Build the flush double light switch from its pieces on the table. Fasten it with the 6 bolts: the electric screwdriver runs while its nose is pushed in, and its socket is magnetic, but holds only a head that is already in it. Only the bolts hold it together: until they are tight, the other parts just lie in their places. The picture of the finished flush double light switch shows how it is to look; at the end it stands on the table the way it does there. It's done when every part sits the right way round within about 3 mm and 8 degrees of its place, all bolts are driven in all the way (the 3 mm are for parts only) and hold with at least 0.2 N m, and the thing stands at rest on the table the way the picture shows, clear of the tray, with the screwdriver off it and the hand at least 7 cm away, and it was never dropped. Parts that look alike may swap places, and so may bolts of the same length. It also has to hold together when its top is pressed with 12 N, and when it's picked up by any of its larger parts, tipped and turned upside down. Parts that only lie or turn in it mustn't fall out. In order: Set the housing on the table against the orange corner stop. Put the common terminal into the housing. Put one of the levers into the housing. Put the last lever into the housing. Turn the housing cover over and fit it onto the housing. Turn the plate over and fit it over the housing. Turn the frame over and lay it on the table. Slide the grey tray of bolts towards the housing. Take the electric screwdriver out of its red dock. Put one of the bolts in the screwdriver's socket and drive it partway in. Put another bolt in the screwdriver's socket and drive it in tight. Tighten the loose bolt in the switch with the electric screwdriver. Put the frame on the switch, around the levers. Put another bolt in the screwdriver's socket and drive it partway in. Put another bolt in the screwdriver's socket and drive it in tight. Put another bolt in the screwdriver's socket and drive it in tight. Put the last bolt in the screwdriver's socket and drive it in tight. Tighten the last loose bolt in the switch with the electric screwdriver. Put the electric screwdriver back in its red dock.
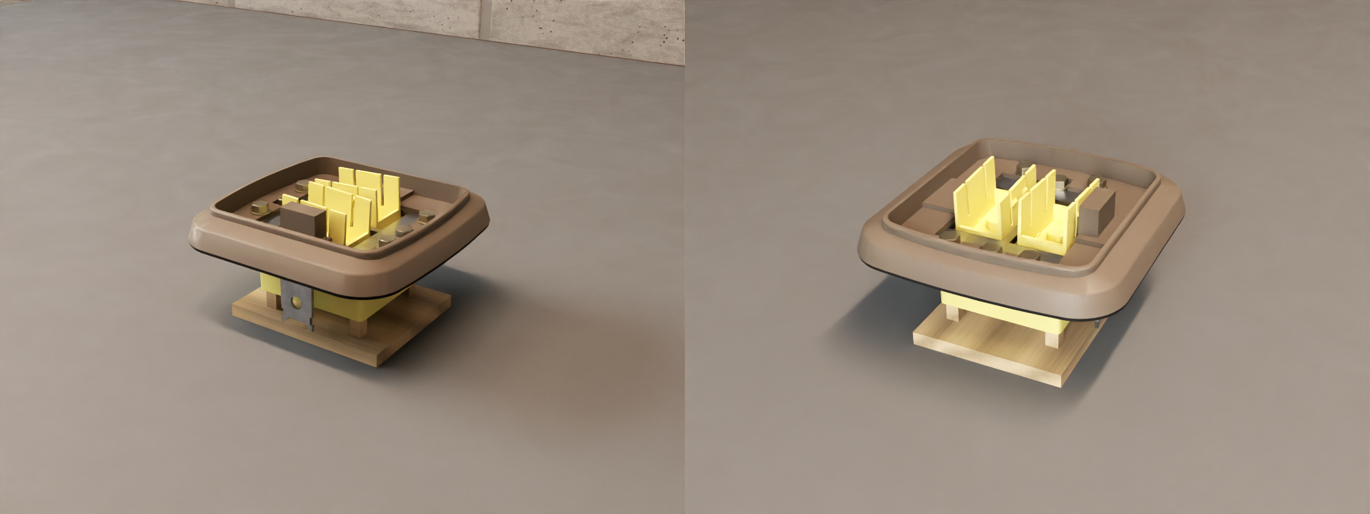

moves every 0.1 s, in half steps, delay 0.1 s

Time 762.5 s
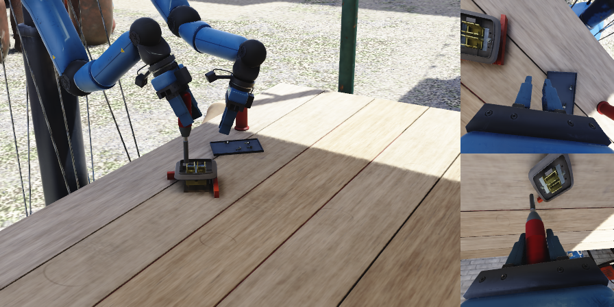C523 R476632617545588482537500593037e397621672 L493661674465594500498499600024e464597737

B501521500
hold
hold
hold
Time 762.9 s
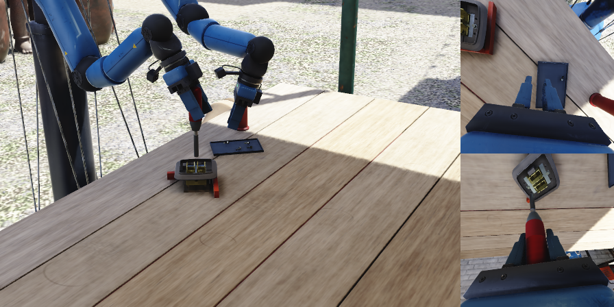C523 R479632622545588482537500593037e400621677 L496661678465594500497499600024e468597741

hold
hold
hold
R501496503
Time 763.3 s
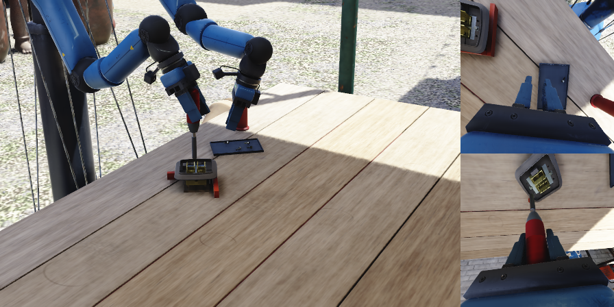C523 R478632621545588483537499593037e400621677 L496661678465594500498499600024e467597741

hold
hold
hold
hold
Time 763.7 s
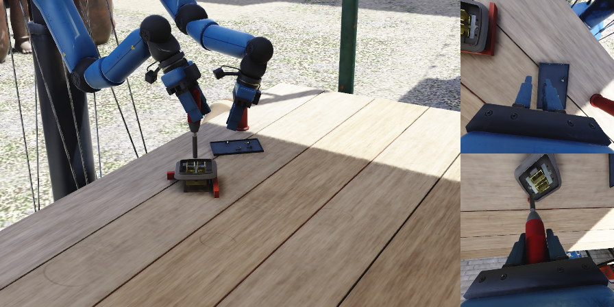C523 R478633620545588483537499593037e400621677 L496661677465594500498499600024e468597741

hold
hold
hold
hold
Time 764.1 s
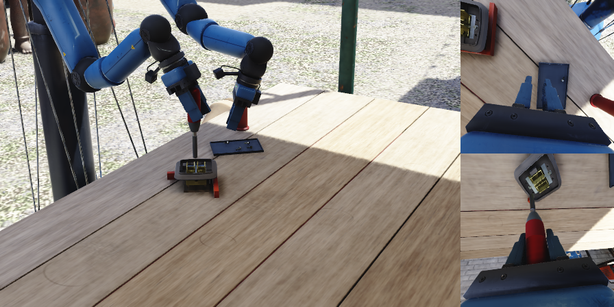C523 R478632621545588483537499593037e400621677 L496661678465594500498499600024e468597741

hold
hold
hold
hold
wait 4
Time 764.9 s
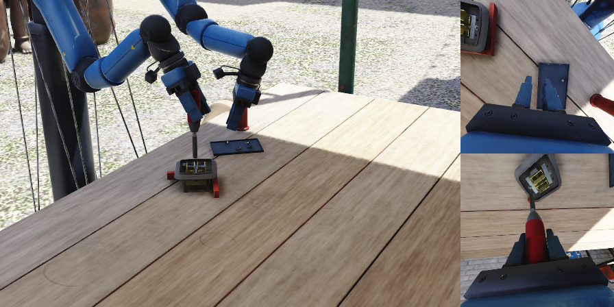C523 R478632621545588483537499593037e400621677 L496661678465594500498499600024e468597741

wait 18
R503496503500498500500 L499500502498502499485
R509494509500492500500 L499500502496508498500
R521492516500480500500 L502502505495518497500
R538490527500468500500 L503502508490530498500
R553488533500456500500 L504504511486542496500
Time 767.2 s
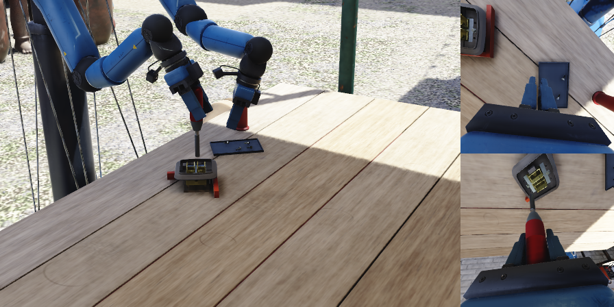C523 R481632622546588486530499595037e401620676 L496662678466594500505501600008e467598741

R563484540500446500500 L503506512483550494500
R566480544501444498500 L503508512483554494500
R564480543501444498500 L503508512483554494500
R557482539500448500500 L504506511483556494500
